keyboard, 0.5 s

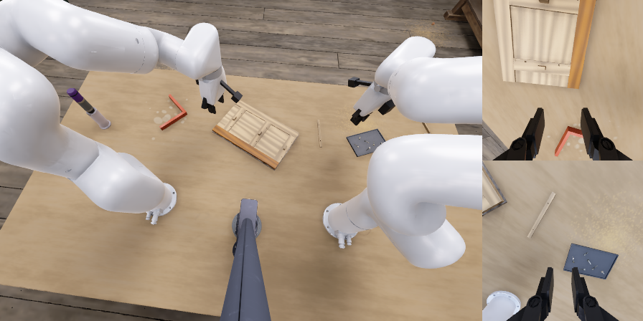R 422 624 454, -1 100 -1, 86 1 51, 25. L -94 635 524, 1 100 0, -48 1 -88, 50. Camera 785, 0 91 41, 100 0 0

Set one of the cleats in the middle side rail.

R> a2 f59 s1 e26 L> a100 r28 w28 q5
